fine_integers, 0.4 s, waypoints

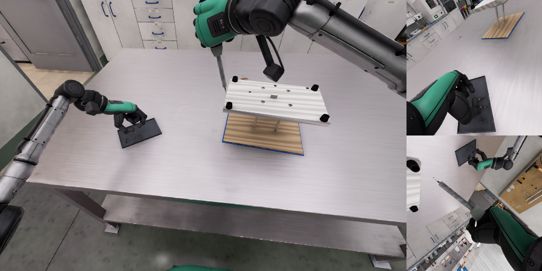R 630 30 347, 98 -3 -17, -4 92 -39, 0, tips 35 64 103, 20 38 67, 5 37 67, -9 33 62, -22 32 59. L 558 305 36, -11 -16 -98, -76 65 -2, 4, tips 18 -33 106, 18 -61 108, 7 -43 74, -9 -40 66, -21 -39 59. Base. Head 7 39. Camera 158 10 491, 65 9 -75, 11 -99 -2
62989,2958,34701,-3301,17237,-3224,0,3494,6385,10283,2008,3837,6718,547,3686,6720,-916,3293,6176,-2207,3201,5946,55797,30495,3621,12374,-26938,1531,356,1793,-3336,10614,1802,-6064,10767,668,-4322,7419,-945,-4030,6556,-2118,-3906,5934,0,0,0,1138,6809

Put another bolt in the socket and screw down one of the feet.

62458,932,34999,-4400,16501,817,0,3429,6466,10285,2009,4634,5617,509,4472,6015,-1036,4275,5671,-2304,4183,4895,55721,30565,3206,12460,-27124,1450,365,1799,-3393,10612,1794,-6051,10755,665,-4332,7440,-946,-4038,6555,-2100,-3865,5926,1,2,0,1130,6809
